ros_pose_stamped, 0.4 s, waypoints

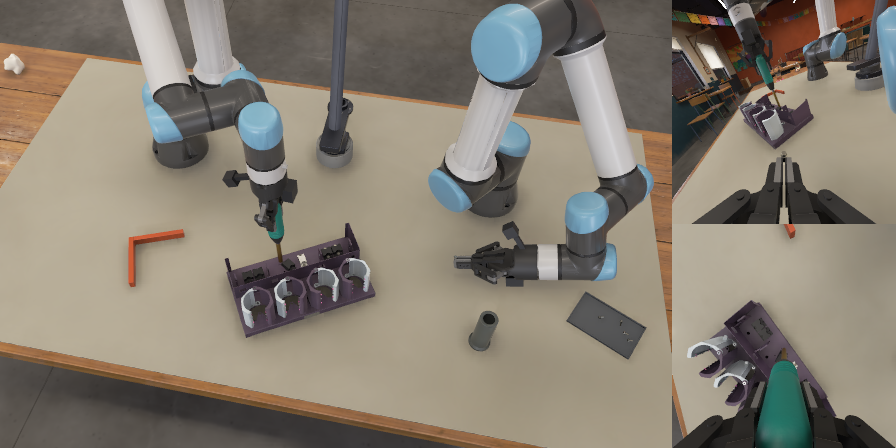R 381 -57 965, -1 1 -100, -100 8 1, 36. L 365 363 885, 0 -96 -29, -94 9 -33, 2. Camera 1122 219 2011, -58 -11 -81, -19 98 0
right_pose: {position: {x: 0.3813, y: -0.0566, z: 0.9650}, orientation: {x: 0.678, y: -0.735, z: -0.007, w: 0.003}}
right_gripper: {position: 0.0360}
left_pose: {position: {x: 0.3650, y: 0.3633, z: 0.8848}, orientation: {x: 0.462, y: -0.657, z: 0.489, w: 0.340}}
left_gripper: {position: 0.0021}

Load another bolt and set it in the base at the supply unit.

right_pose: {position: {x: 0.3814, y: -0.0568, z: 0.9620}, orientation: {x: 0.678, y: -0.735, z: -0.007, w: 0.002}}
right_gripper: {position: 0.0263}
left_pose: {position: {x: 0.3599, y: 0.2954, z: 0.8940}, orientation: {x: 0.497, y: -0.516, z: 0.502, w: 0.484}}
left_gripper: {position: 0.0000}
